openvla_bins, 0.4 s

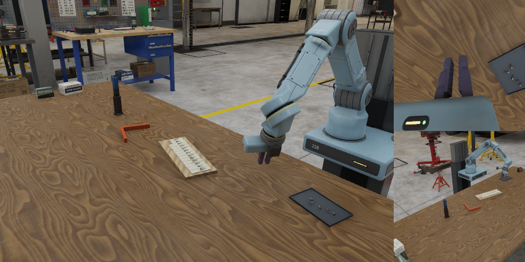R 208 86 923, -4 73 68, 100 -3 9, 10. Base. Camera 551, 0 -92 -40

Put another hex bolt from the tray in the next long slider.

182 151 91 174 145 138 36 128 128 128
